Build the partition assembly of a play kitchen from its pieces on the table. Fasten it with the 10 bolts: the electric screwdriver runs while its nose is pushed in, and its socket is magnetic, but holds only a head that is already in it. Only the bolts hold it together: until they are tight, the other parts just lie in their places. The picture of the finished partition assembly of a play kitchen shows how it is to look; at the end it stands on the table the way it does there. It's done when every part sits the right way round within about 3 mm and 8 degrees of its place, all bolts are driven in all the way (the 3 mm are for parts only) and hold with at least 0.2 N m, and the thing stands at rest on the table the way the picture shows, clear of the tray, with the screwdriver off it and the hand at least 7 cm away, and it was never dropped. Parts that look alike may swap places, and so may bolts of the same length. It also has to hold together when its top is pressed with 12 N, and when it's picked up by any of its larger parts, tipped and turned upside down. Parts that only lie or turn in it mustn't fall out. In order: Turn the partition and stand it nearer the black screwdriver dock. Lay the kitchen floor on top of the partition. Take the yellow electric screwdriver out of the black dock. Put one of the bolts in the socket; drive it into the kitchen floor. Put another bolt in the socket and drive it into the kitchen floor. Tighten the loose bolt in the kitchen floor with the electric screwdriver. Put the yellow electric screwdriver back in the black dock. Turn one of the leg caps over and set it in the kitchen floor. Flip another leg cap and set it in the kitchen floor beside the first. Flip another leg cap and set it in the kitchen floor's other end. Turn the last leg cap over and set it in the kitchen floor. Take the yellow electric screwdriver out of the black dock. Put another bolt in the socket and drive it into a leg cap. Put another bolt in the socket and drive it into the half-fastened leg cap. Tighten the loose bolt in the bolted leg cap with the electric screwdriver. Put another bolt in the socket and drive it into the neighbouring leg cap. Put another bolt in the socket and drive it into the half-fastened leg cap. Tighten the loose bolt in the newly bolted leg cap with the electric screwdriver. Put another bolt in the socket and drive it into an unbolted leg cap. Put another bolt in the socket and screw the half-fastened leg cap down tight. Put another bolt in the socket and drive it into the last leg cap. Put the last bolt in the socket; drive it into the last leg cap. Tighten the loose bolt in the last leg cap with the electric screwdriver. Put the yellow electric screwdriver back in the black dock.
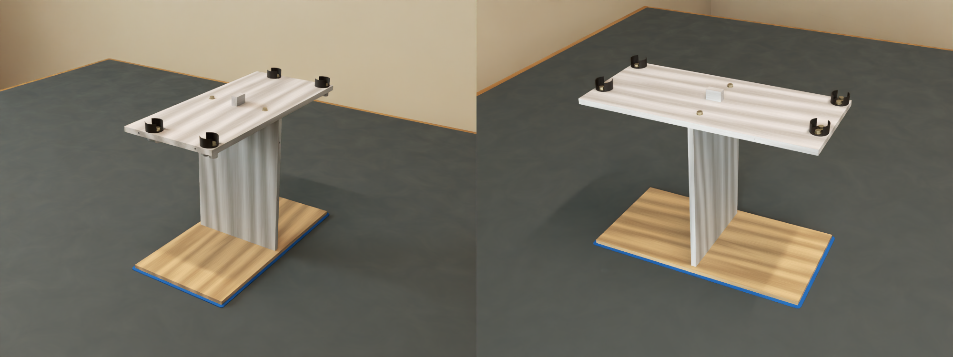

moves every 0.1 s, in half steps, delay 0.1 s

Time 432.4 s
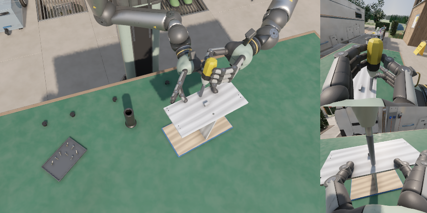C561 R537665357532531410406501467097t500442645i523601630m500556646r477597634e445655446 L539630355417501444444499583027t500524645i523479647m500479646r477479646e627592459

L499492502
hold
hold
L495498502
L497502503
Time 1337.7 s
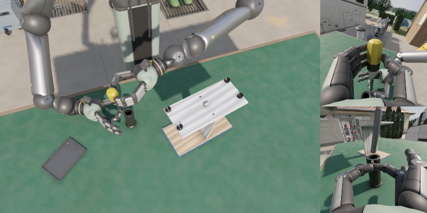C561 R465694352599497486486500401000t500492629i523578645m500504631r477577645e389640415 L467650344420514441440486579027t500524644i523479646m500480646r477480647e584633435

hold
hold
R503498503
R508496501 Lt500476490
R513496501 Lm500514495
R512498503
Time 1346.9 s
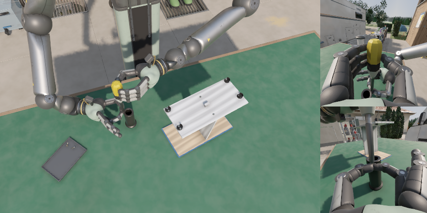C561 R467694352599497485485500401000t500492628i523589640m500504630r477588640e391641416 L469655353420498440440500580026t500524644i523479646m500480646r477480647e584638444

L501504503
L499500502
L499498502
Lt500476490
hold
hold
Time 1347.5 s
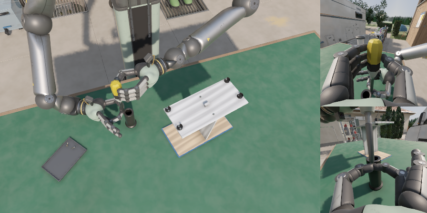C561 R467694352599497485485500401000t500492628i523589640m500504630r477588640e391641416 L468654353420499440440500580027t500524644i523479646m500480646r477480647e584638444

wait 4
Ri500499501r500499501
Ri500498501r500497501
Rm500496498r500496502
Lr500513496
Rt500503499i500498501
Rm500497499r500501500
Ri500499500
Ri500501499r500502499
hold
Ri500502499r500501499
Ri500502499r500501499 L503500503
Rr500501499 L501496503
L499494502498500499500
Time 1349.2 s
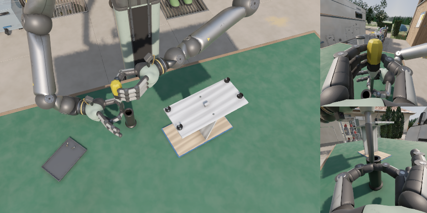C561 R467694352599497485486500401000t500492628i523587640m500504630r477587640e391641416 L468654353420499440440500580027t500524644i523479646m500480646r477480647e584638444

Rt500502499 L499486502
Rr500501500 L501478503
L503472503r500514496
L503474503
R505498502 L502480501
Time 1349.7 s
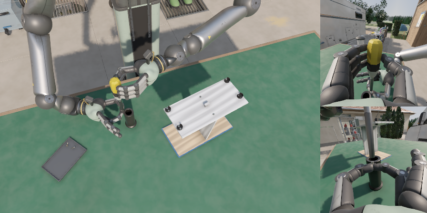C561 R467694352599497486486500401000t500492628i523588640m500503630r477589640e390641416 L468650353420499440440501580027t500524644i523479646m500480646r477480647e585637443

hold
hold
hold
hold
Lr500514495
hold
hold
hold
hold
hold
hold
hold
hold
hold
hold
Rm500498500
hold
Rt500503499
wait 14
Rt500503498
L502498501502500501500
L502498496504500500500
L500498489510500498500e502492481
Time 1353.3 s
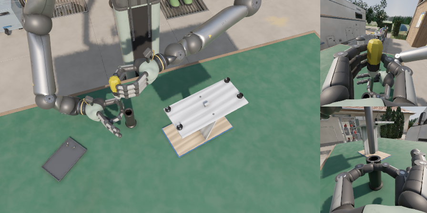C561 R467694352599497485485500401000t500492629i523588640m500504630r477588640e390641416 L468649353420499440440500580027t500524644i523479646m500480646r477480647e585637443

L499500482516500498500
L500500476519500497500
L500500474519500497500
L501498478516500498500
L501498487512500499500
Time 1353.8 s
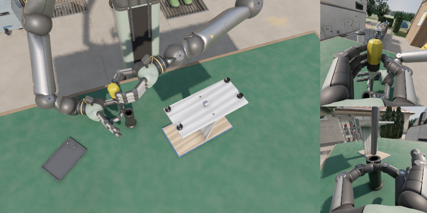C561 R467694352599497486486500401000t500492629i523588640m500504630r477588640e390641416 L468650347420509441440490579027t500524644i523480646m500480646r477480647e585635437

L502496495507500499500
hold
hold
hold
L501498503
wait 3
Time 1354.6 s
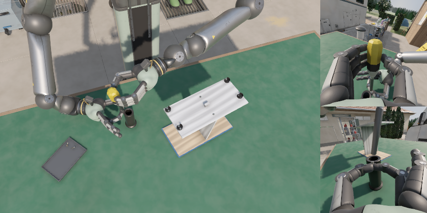C561 R467694352599497486486500401000t500492629i523588640m500504630r477588640e390641416 L468650344420514441440486579027t500524644i523479646m500480646r477480647e585634435

hold
hold
hold
hold
hold
hold
hold
hold
hold
Li500513496
hold
hold
hold
Lr500515495
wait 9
L502502505
L501512507
L501520507
L500516504
L501508503
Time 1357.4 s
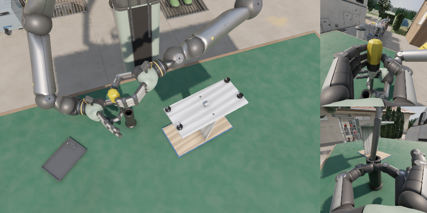C561 R467694352599497486486500401000t500492629i523588640m500504630r477588640e390641416 L467654345420514441440486579027t500524644i523479646m500480646r477480647e584635436

L501502503
L503500503
L502498505
L503498508
L503498508
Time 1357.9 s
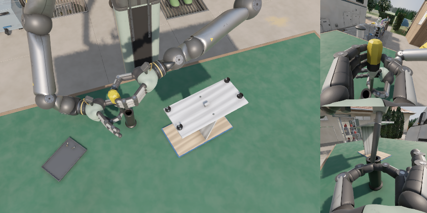C561 R467694352599497486486500401000t500492629i523588640m500504630r477588640e390641416 L467654345420514441440486579027t500524644i523480646m500480646r477480647e584635437

L503498508
Le503496497
L503498512496500500500
L505498524484500502500
L507500534476500505500
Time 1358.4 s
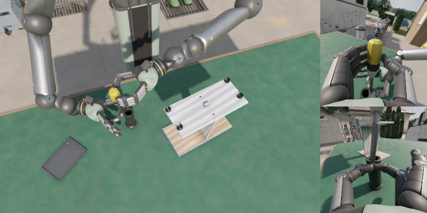C561 R467694352599497486486500401000t500492629i523588640m500504630r477588640e390641416 L468654348420510441440490579027t500524644i523480646m500480646r477480647e585636439

L508502536474500504500
L510504528479500504500
R506496501 L508508512
L505510502
L504508502
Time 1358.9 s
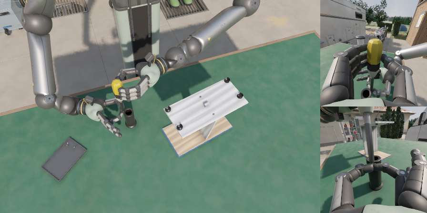C561 R467694352599497486486500401000t500492629i523588640m500504630r477588640e390641416 L469654353420498440440500580027t500524644i523479646m500480646r477480647e585638444

L504508502
hold
L503504503
L501500503
L499500502
hold
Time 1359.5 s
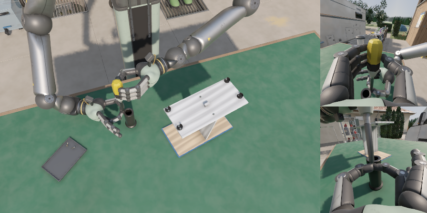C561 R467694352599497486486500401000t500492628i523588640m500504630r477588640e390641416 L469654354420498440440500580027t500524644i523479646m500480646r477480647e585638444

hold
hold
L504502502
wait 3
L504506502
L506508501
L506508501
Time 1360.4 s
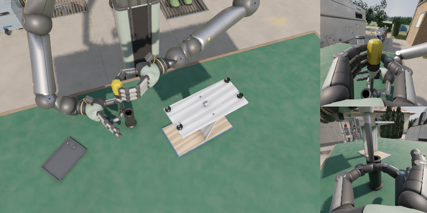C561 R467694352599497486486500401000t500492628i523588640m500504630r477588640e390641416 L469654353420498440440500580027t500524644i523479646m500480646r477480647e585638444

L504508500
L504508502
hold
L501502503
L499498502r500515494
hold
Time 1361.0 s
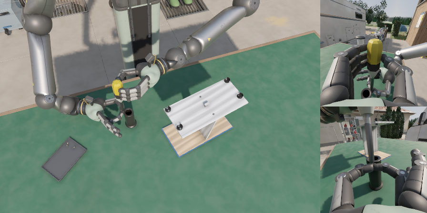C561 R467694352599497486486500401000t500492628i523588640m500504630r477588640e390641416 L469654353420498440440500580027t500524644i523479646m500480646r477480647e585638444

hold
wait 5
L504504502
L505508502e502496495
L505510502
hold
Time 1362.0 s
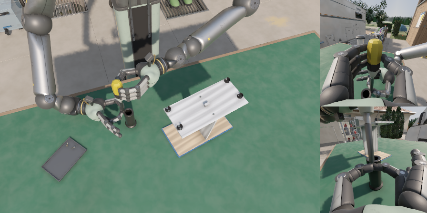C561 R467694352599497486486500401000t500492628i523588640m500504630r477588640e390641416 L469654353420498440440500580027t500524644i523479646m500480646r477480647e585638444

L504508502
hold
L502504501
L501500503
L501500503
hold
